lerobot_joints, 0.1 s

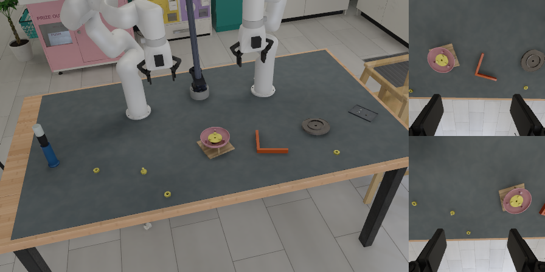R joints 60 -37 -24 126 -14 88 -138, 342 -201 348, 0 0 -100, 3 100 0, 83. L joints 49 -25 -14 117 -6 88 -143, 362 155 371, 0 0 -100, -2 100 0, 89. Camera 1552 -257 1082, -74 13 -66, 22 97 -6
{"right_j1.pos": 59.8, "right_j2.pos": -36.9, "right_j3.pos": -24.3, "right_j4.pos": 126.3, "right_j5.pos": -14.3, "right_j6.pos": 88.2, "right_j7.pos": -138.0, "right_grip.pos": 93, "left_j1.pos": 49.2, "left_j2.pos": -25.3, "left_j3.pos": -14.4, "left_j4.pos": 116.9, "left_j5.pos": -6.1, "left_j6.pos": 87.7, "left_j7.pos": -142.6, "left_grip.pos": 100}

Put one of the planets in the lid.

{"right_j1.pos": 56.9, "right_j2.pos": -38.9, "right_j3.pos": -25.9, "right_j4.pos": 130.4, "right_j5.pos": -16.0, "right_j6.pos": 85.9, "right_j7.pos": -136.5, "right_grip.pos": 48, "left_j1.pos": 47.1, "left_j2.pos": -29.2, "left_j3.pos": -15.2, "left_j4.pos": 122.0, "left_j5.pos": -7.4, "left_j6.pos": 86.4, "left_j7.pos": -140.7, "left_grip.pos": 100}
